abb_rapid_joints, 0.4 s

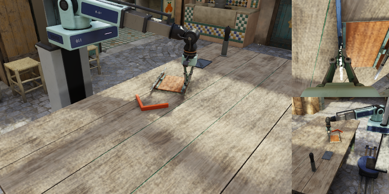R joints -22 79 105 105 -1 -80 -92, 658 247 60, 0 -1 -100, -91 -42 1, 5. Torso joints 680. Base. Camera 1292 -750 610, -60 63 -50, 73 68 0
MoveAbsJ [-22.3,79.4,105.1,105.1,-0.5,-79.7,-92.2], vmax, fine, tool0;
g_MoveTo 5.2;
Set_torso [680.0];
Set_base [0.0,0.0,0.0];

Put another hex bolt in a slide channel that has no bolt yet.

MoveAbsJ [-22.3,79.0,105.7,105.7,-0.5,-79.3,-92.3], vmax, fine, tool0;
g_MoveTo 5.7;
Set_base [0.0,-0.1,0.0];
